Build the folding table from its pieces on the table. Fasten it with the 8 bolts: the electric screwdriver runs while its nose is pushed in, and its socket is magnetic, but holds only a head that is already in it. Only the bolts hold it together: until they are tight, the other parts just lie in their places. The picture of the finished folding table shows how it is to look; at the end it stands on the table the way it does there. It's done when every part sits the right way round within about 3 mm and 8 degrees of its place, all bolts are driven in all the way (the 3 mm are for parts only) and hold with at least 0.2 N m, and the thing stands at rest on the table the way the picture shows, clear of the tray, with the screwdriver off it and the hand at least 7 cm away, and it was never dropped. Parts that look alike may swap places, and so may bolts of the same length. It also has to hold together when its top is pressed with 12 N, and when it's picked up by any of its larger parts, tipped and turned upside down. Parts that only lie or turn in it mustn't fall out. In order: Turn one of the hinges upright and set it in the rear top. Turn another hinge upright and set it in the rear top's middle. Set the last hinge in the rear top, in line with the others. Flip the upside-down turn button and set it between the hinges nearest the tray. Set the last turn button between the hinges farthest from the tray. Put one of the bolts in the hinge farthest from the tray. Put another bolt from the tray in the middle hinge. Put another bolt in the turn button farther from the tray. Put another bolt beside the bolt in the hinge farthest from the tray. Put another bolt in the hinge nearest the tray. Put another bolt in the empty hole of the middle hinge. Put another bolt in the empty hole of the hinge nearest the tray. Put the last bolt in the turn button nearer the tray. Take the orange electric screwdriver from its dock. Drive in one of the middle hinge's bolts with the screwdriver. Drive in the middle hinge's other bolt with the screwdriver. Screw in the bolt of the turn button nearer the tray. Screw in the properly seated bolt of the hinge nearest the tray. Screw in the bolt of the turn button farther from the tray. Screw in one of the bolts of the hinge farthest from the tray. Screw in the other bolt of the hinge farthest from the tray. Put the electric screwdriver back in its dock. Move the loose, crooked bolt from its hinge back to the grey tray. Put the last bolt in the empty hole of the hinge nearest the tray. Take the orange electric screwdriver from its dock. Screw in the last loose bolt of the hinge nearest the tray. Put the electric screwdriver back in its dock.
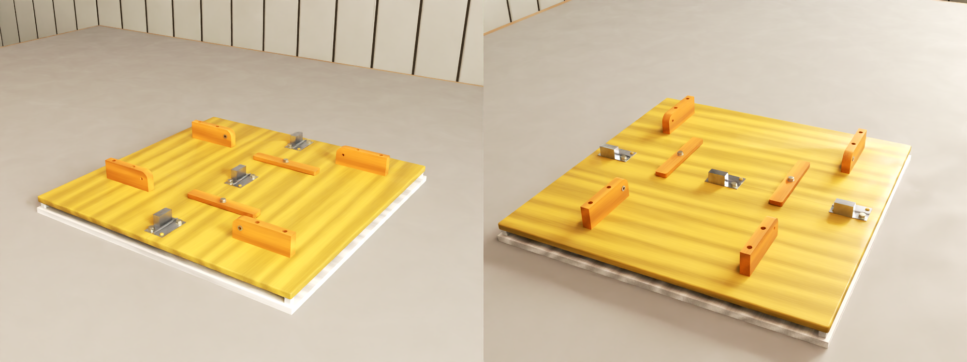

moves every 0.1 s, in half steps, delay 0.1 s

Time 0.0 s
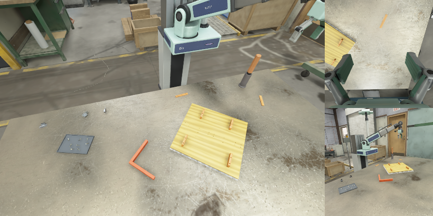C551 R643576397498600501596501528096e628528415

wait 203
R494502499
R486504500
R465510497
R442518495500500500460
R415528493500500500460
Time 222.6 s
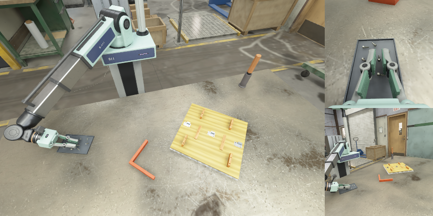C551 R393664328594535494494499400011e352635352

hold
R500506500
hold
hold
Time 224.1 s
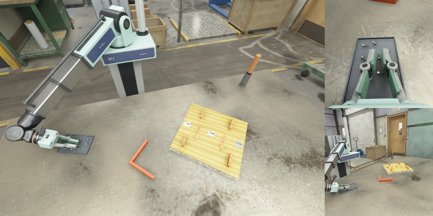C551 R393665328594534494494498400007e352636352

R500502500500500500497
hold
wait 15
R500498500
R500496500
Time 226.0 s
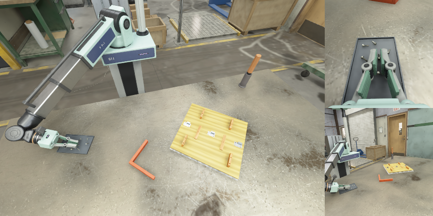C551 R393665328594534494494498400006e352636352

R500488500
R502480499
R509472499495498503500
R521466499489496505500
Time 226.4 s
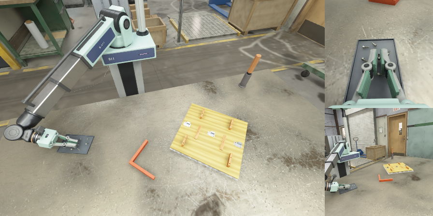C551 R394663328594535494495498400006e352634352

R542460499475490509500
R565458498461484513500
R589460497448476519500
R608462497439470523500
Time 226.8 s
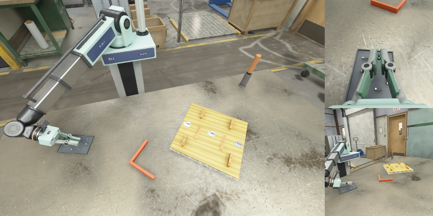C551 R402657328592540494503480402006e361626353

R618466495433466525500
R624470496431462526500
R627474497429460527500
R627476497431458526500
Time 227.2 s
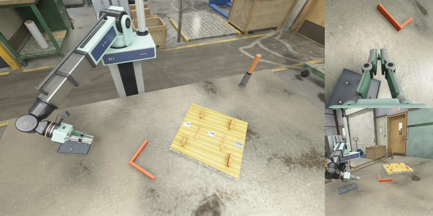C551 R422652326586551496527448419006e381616353

R625480495431456526500
R624482493433454525500
R624484496435452525500
R624486496436450527500
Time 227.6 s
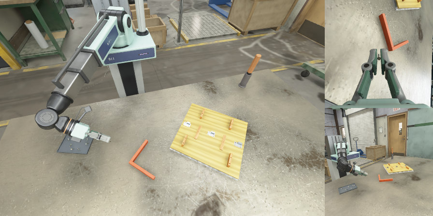C551 R442649325579561496552429453006e402608353

R624486496438446526500
R624486496440444525500
R625488495443442525500
R625488495443442525500
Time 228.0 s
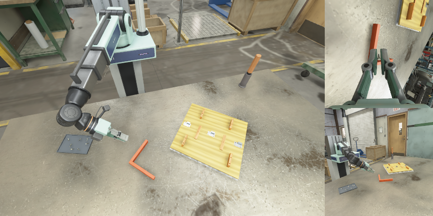C551 R462646324571570497570429497006e422602352

R625492495444440524500
R625492495446440523500
R623492495449436524500
R623494495451436524500
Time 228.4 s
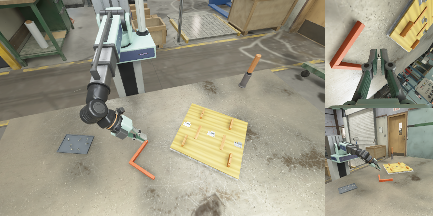C551 R482645323562579496572445541006e443597351

R625496495451434524500
R625496495454432525500
R627496497456430524500
R625498495459430524500
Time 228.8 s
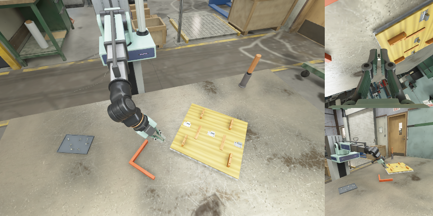C551 R503644322552586497555470578006e465593349

R627500497462428522500
R627500497465428523500
R627502497465426523500
R628504496467424523500
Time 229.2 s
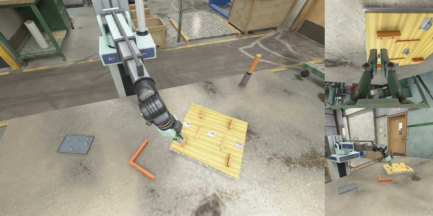C551 R523644322541591497522493597006e488591347

R628506496469424522500
R627506494472422523500
R625508495474422522500
R624508493476420522500
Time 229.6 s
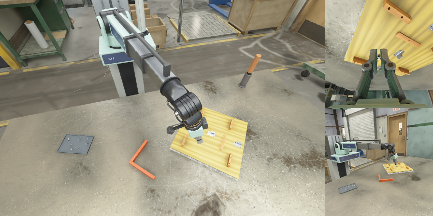C551 R544645321530595497479510597006e512589344

R625510495481420522500
R625512495483420521500
R625516495484420520500
R624520496485420521500
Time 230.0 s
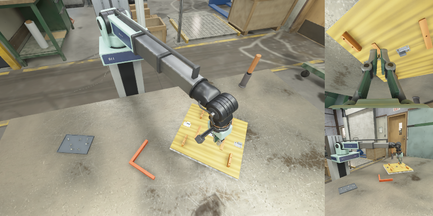C551 R564647321520598498437514577006e536590341

R621524496488420522500
R617528496491424520500
R600534497494434516500
R582538497497446514500
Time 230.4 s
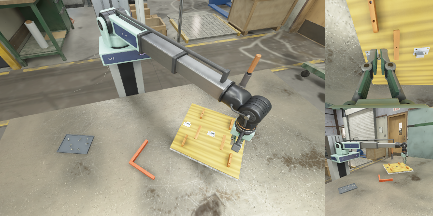C551 R583651320509600499410508543006e559593339

R555538500498464508500
R532534498499478506500
R516526499
R507518500
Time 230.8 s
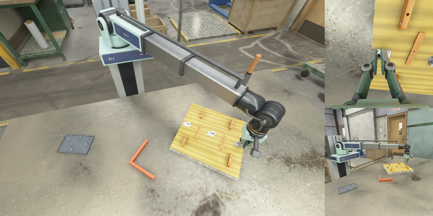C551 R590657320505600499404505527006e568597338

hold
hold
hold
hold
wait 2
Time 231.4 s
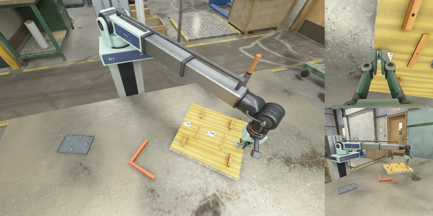C551 R590658320505600499404505527006e569599338

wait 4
R500504500498500501500
R500506500
R500506500
R500506500
hold
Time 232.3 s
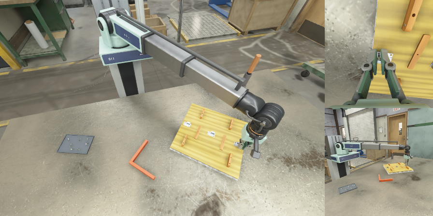C551 R590659320504600499404504527006e569599338

R500506500
R500506500
R500506500
R500506500
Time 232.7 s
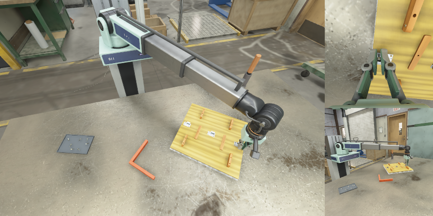C551 R590660320504600499404504527006e569600338

hold
R500504500
hold
R500502500
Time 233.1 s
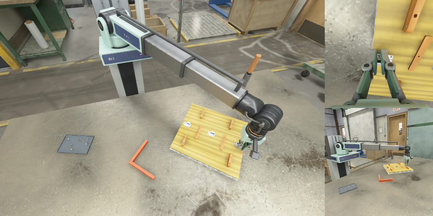C551 R590661320504600499404504527006e569601338

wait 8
R500502500
R500504500502500499500
R500506500
R498506501
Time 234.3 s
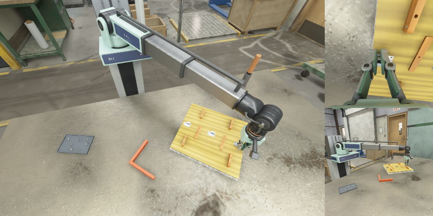C551 R590661320505600499404505527006e569601338

R498506501
hold
hold
hold
R501506502
hold
hold
hold
hold
R500506500
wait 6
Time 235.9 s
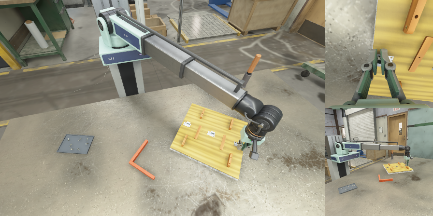C551 R590661320505600499404505527006e569601338

hold
hold
hold
hold
R500502500
R500500500
hold
hold
hold
R500500500500500500509
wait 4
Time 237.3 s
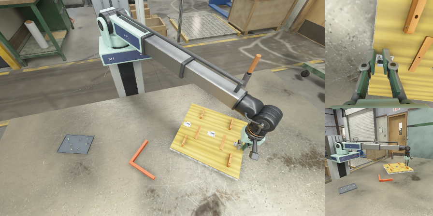C551 R590661320505600499404505527015e569601338

hold
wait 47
R500498500
R500494500
R500488500
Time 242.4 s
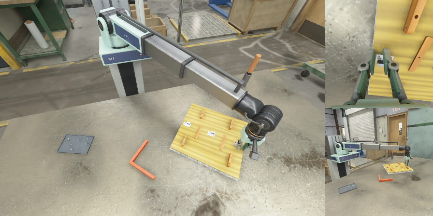C551 R590661320505600499404505527015e569601338

R500482500
R496476500500504500500
R487468501499510498500
R468464502498524497500
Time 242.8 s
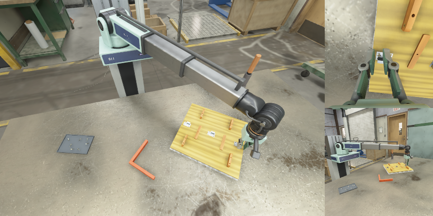C551 R589657320505600499404505529015e568598338

R448462500497538492500
R426464503497554488500
R408466502497568485500
R394470502498578482500
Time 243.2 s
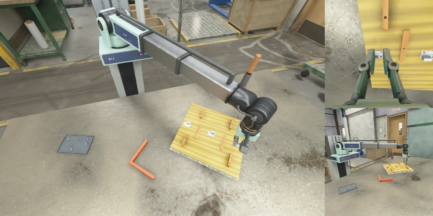C551 R579651320510599495415511552015e556593341

R390476502500582481500
R388480501502582477500
R388482501504582476500
R388484501505582475500
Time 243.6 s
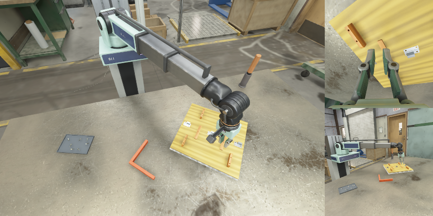C551 R562648320518598489449518584015e534590346

R391486504505582475500
R391490504510582475500
R391492504511580474500
R390492502512580471500
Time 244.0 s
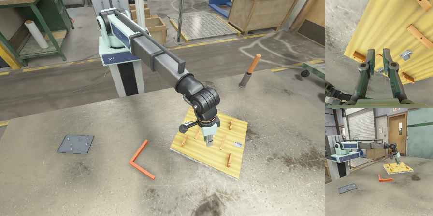C551 R544646320526595484494518598015e514590351

R388492503514578470500
R388492503515578469500
R388494503517578468500
R390494502519576466500
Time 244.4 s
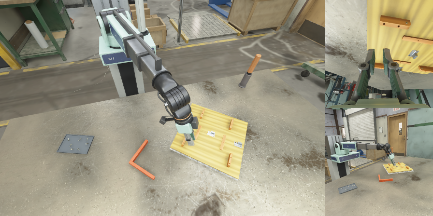C551 R526644320534592478539508592015e494591356

R387496502520576465500
R388496501522574464500
R388498501524574463500
R390498502526572462500
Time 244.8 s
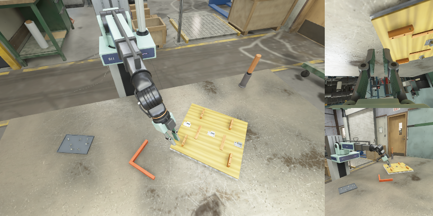C551 R507644320541587473572487568015e474592360

R390500502526570459500
R388502503526570459500
R388502503528568458500
R387502502531566459500
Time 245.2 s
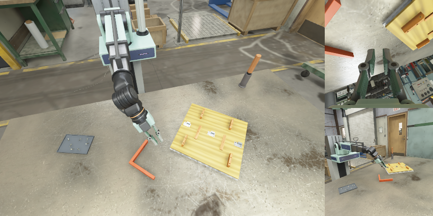C551 R489644321549581468586461532015e455595365

R387502502533566455500
R388504501534564454500
R390506502534564454500
R390508502536562453500
